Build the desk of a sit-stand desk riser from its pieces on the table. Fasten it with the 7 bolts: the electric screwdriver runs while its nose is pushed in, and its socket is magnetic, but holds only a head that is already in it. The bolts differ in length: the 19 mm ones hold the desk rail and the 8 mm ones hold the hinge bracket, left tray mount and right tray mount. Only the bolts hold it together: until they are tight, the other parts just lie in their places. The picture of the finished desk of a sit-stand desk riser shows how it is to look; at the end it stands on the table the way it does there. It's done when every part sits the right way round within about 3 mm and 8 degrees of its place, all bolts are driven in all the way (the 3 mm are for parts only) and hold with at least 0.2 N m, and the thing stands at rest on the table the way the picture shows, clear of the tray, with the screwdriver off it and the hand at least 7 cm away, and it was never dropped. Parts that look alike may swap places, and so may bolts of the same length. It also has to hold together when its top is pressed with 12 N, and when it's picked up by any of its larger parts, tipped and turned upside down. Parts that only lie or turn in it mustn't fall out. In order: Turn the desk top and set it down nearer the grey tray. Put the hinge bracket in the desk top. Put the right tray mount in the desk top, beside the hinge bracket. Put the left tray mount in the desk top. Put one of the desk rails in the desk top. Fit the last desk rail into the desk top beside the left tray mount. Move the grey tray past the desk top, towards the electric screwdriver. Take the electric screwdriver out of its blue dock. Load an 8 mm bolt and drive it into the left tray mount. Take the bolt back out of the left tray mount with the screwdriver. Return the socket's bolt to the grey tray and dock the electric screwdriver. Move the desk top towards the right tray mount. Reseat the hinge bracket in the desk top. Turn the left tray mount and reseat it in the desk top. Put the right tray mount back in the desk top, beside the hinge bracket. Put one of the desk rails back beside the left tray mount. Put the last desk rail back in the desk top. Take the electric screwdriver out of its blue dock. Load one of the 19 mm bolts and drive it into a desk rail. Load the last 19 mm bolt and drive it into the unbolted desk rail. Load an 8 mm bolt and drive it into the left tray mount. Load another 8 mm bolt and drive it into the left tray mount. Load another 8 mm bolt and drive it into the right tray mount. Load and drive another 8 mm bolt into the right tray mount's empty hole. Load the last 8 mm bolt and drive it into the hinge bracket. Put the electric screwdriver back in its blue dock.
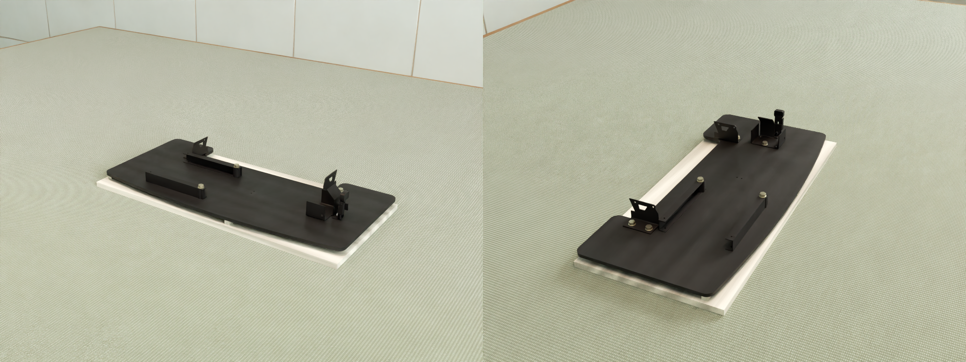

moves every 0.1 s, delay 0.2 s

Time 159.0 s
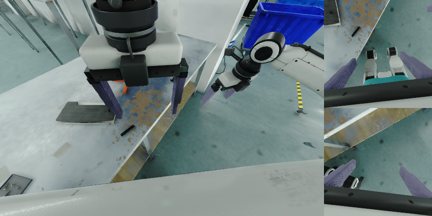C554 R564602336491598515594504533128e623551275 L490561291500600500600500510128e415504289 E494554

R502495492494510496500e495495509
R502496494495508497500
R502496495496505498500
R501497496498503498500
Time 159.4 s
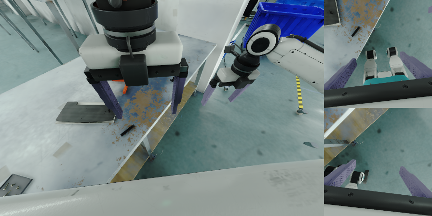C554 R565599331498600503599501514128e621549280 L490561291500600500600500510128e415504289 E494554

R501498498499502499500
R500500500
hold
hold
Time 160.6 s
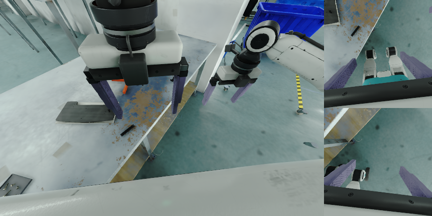C554 R565598330500600500600500509128e620548281 L490561290501600500599499510128e415504289 E494554

L513501488492491493500
L516501485489489491500
L519499483487487490500
L521496481484484489500e492520505
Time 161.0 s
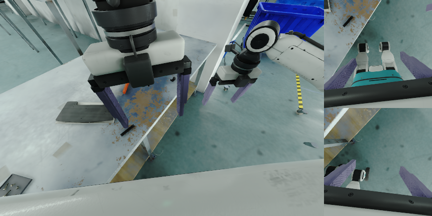C554 R565598330500600500600500509128e620548281 L495561286511599490597491522128e414507290 E494554

L524492480481482488500
R500500500 L525488479477480488500
L526483480474479488500e489529502
L525477482471477488500
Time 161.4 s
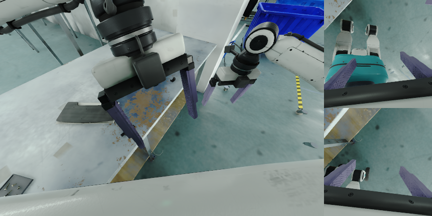C554 R565599330500600500600500509128e620548281 L505560277533590470586485549128e411516291 E494554

L524471485467476489500e488534499
L523465490462476490500
L520461497458476492500e488537495
L515458506455476493500e488540492
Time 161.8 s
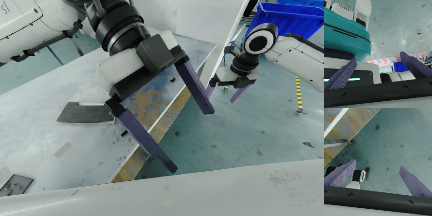C554 R565600330500600500600500509128e620549281 L515551271557567453564500577128e406529292 E494554

L511454515451477493500e487541489
L505454524447479494500e487539486
L498458536443482494500e487540483
L490462548440484494500e487540479
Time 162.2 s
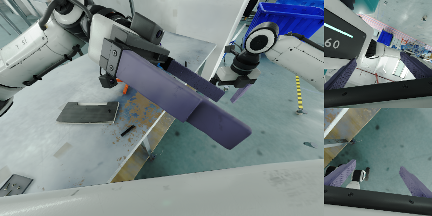C554 R565599330500600500600500509128e620548281 L522529274583517448534558574128e400545288 E494554

L483470557437486493500e487540476
L476480565436488492500e488538473
L468493572434491490500
L461508575433493487500e488532467
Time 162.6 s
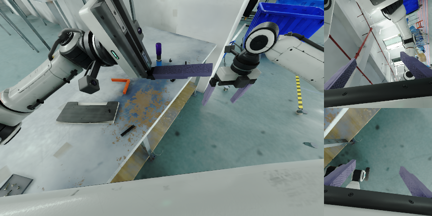C554 R565599330500600500600500509128e620548281 L517514296593472476530595504128e395561280 E494554

L456525575433494484500
L451540573433495481500e491528463
L446555570434494478500
L441571567434492475500
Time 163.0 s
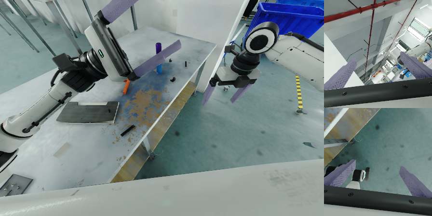C554 R565599330500600500600500509128e620548281 L499521329585454527549547427128e389574266 E494554

L438587563434488474500
L436595556437484476500e491504478
L437593546444481481500
L440585536452479486500
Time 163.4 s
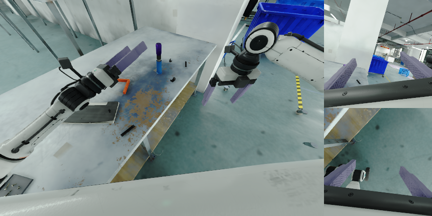C554 R565599330500600500600500509128e620548281 L473554357563480575558448437128e385582251 E494554

L443576525458479491500e495488508
L445565516462480495500
L446555508466480498500e495481516
L448546499468481500500
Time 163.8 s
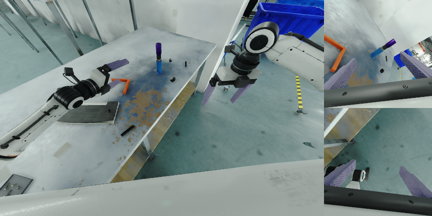C554 R565599330500600500600500509128e620548281 L447590372537530588553415507128e381578250 E494554

L450536491470482500500e496480516
L455528484472483500500e496478515
L457521480474484500500
L462514475475485500500e498481512
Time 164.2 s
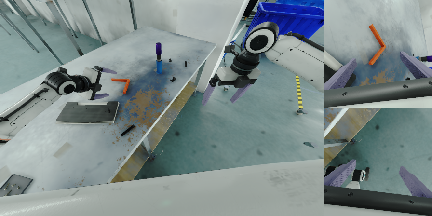C554 R565599330500600500600500509128e620548281 L424608371515569571542431558128e379570256 E494554

L467508472477486500500e497479511
L471502471479487500500
L475499471480489499500e498483508
L479495472482490499500
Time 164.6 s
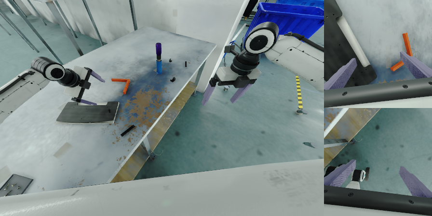C554 R565599330500600500600500509128e620548281 L408614360502590544525457587128e378562261 E494554

L482492473484490499500e499485505
L486491475486492499500
L488491478488493499500
L491491481490494499500e499490503
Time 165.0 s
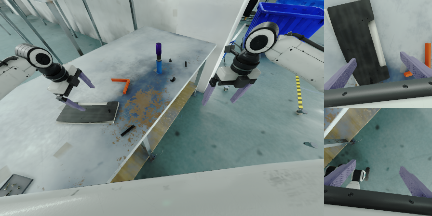C554 R565599330500600500600500509128e620549281 L399612348499598519510481598128e377555264 E494554

L493491484492495500500
L495493487493497500500
L497495491495498499500
L498496495497498499500
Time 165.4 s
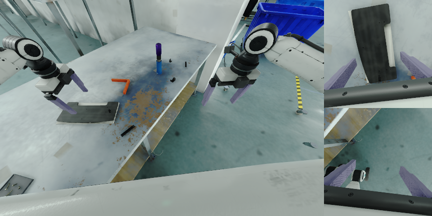C554 R565600330500600500600500509128e620549281 L395608340499600505502495600128e376551264 E494554

hold
hold
hold
hold
hold
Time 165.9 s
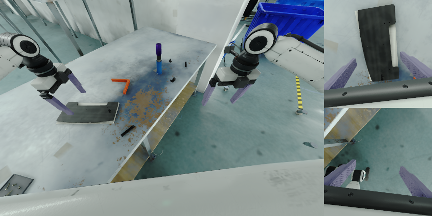C554 R565600330500600500600500509128e620549281 L395607338500600501499499600128e377550265 E494554

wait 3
L500502500
L500509500
L500517500
L500524500e500505499
L500527500
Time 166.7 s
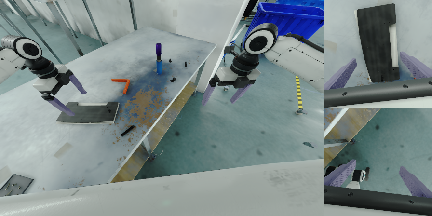C554 R565600330500600500600500509128e620549281 L395608338500600501499499600128e377551265 E494554

L500522500500500501500
L501515499
L500507499500500500500
hold
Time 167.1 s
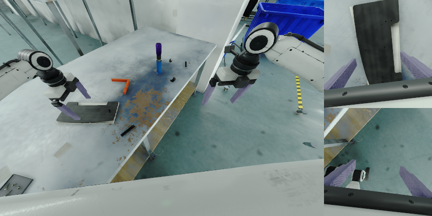C554 R565599330500600500600500509128e620548281 L395618338500600500500500600128e377554264 E494554

hold
hold
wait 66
L499505500
L498514498
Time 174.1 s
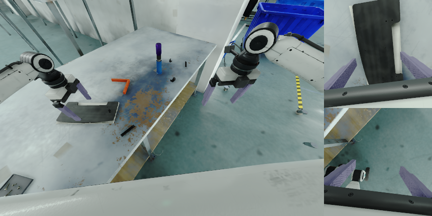C554 R565599330500600500600500509128e620548281 L395620337500600500500500600128e377554264 E494554

L498520498
L499519498
L500515500
L500510500
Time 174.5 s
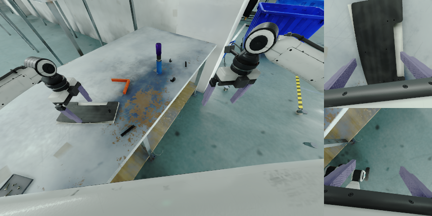C554 R565599330500600500600500509128e620548281 L394624337500600500499500600128e377556263 E494554

L500506500
L500505500
L500504500
hold
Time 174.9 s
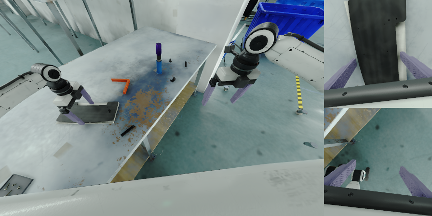C554 R565599330500600500600500509128e620548281 L394630337500600500499500600128e378558263 E494554

hold
L500500500500500500460
hold
hold
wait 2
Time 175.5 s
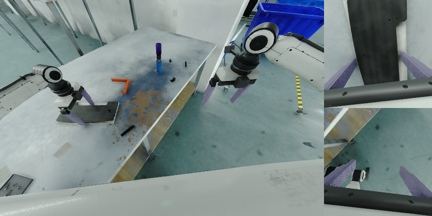C554 R565599330500600500600500509128e620548281 L394631337500600500500500600128e378558263 E494554

hold
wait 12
L500498500
L500490499
L501480500500501500500
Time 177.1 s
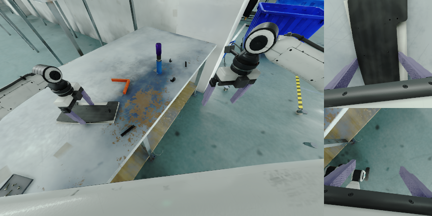C554 R565599330500600500600500509128e620548281 L394631337500600500499500600115e378558263 E494554

L506473501500505500500
L512473501500510500500
L524482500500520500500
L534492499500529500500e504497508
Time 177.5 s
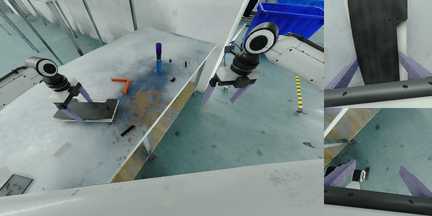C554 R565599330500600500600500509128e620548281 L396623337500600500505500600115e377556264 E494554

L538498499500532500500
L538498500500532499500
L537498500500532500500
L537498501500532500500
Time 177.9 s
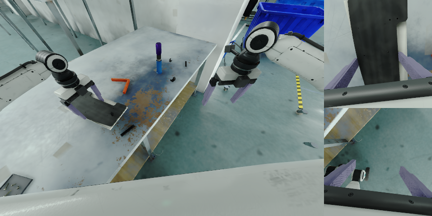C554 R565599330500600500600500509128e620548281 L409619336499600500541500591115e379554267 E494554

L537497501500532499500
L536495501500532499500
L536496501500532500500e515497516
L537498501500532500500
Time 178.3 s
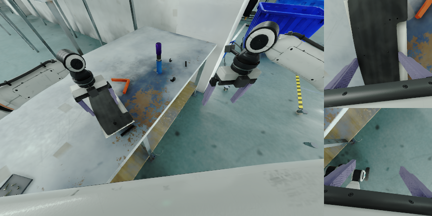C554 R565599330500600500600500509128e620548281 L427618336500600500584500555115e384556273 E494554

L538498501500532500500
L538498501500532500500
L538498501500532499500
L537498500501532499500
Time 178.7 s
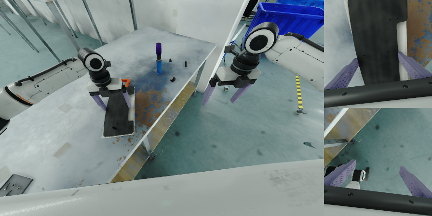C554 R565599330500600500600500509128e620548281 L443618336500600500600500507115e392555280 E494554

L536497500501532499500e520495515
L537496500500532500500
L537497500500532500500
L536498499500532500500
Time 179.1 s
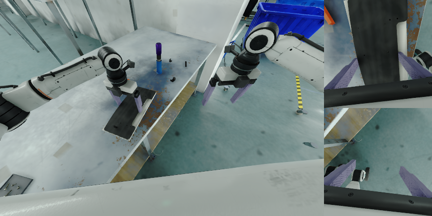C554 R565599330500600500600500509128e620548281 L458617336501600500593499464115e401555287 E494554

L536498499501532500500
L537497499501532499500
L537497500500531499500
L534497500500528500500
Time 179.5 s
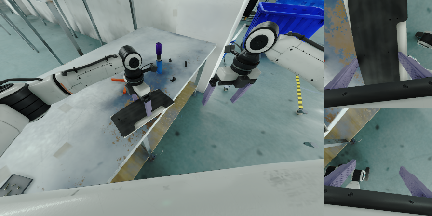C554 R565599330500600500600500509128e620548281 L476616336500600500559500419115e413553293 E494554

L526497500501522500500
L517498500501515500500
L508499500500507500500
hold
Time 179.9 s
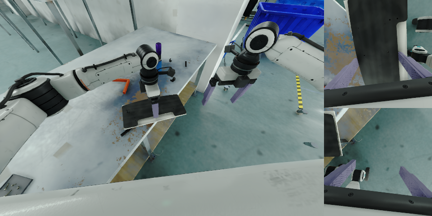C554 R565599330500600500600500509128e620548281 L489615336500600500524500403115e424552296 E494554

hold
hold
hold
L500499500500501500500
hold
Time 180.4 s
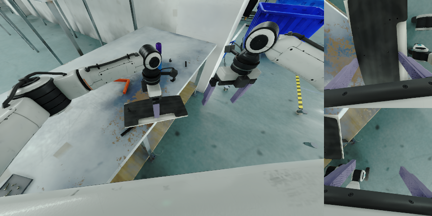C554 R565599330500600500600500509128e620548281 L490615336500600500521500402115e426552297 E494554

R499500500 L499499499 B500500502
R497500501500499500500 L497499499500499500500 B500500507
R494500503500498500500 L494499499499498500500 B500500514
R491500505500498500500 L491499499499498500500e491497499 B500500520
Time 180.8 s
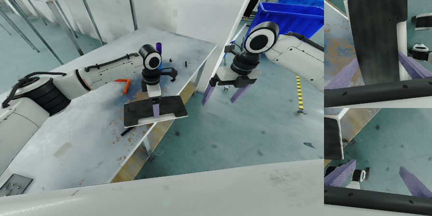C554 R565599330500600500600500509128e620548281 L490615335500600500520500402115e426552297 E494554

R489500506500498499500 L489499499500498500500 B500500526
R489499505500497499500 L489499499500497500500 B500500531
R490499505500497500500 L489499498500497500500 B500500537
R490500505 L489499498500498500500 B500500543
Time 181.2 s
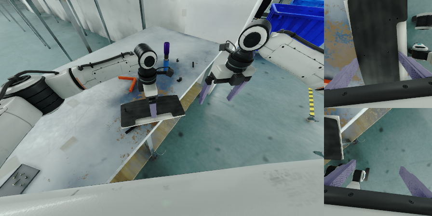C554 R561598332501600500599499513128e618549283 L486614335500600500523500403115e423550297 E494554

R489500505500498500500 L489499498500498500500 B500500548
R489500504501497500500 L490500498499497500500 B500500552
R490500504501497500500 L491500498499497500500 B500500557
R491500504500498500500 L491499498500498500500 B500500562
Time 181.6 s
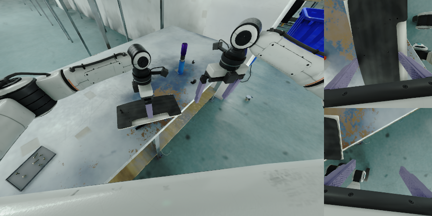C554 R556598335501600500599499516128e614550286 L481615334500600500527500404115e419551296 E494554

R491499504500498500500 L491499498500498500500 B500500566
R492499503500498500500 L492499498 B500500569
R493500502500498500500 L493499498500499500500 B500500572
R493501502 L494499499500498500500 B500500575
